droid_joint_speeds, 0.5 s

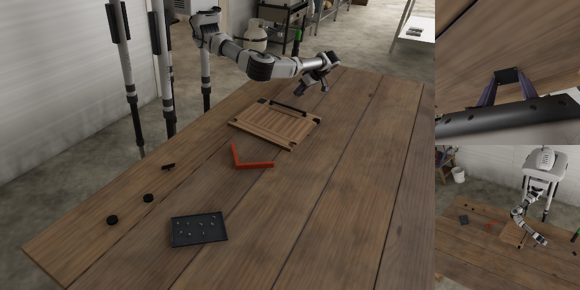R joints 26 85 -95 93 -63 89 83, 633 227 21, -51 15 -85, -30 -96 1, 46. Torso joints 558. Base. Camera 1027 -1084 672, -44 66 -60, 83 56 0

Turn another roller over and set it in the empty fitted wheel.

[-0.01, 0.13, 0.07, 0.02, 0.00, 0.12, -0.14, 0.64, 0.000, 0.000, 0.000, 0.000]
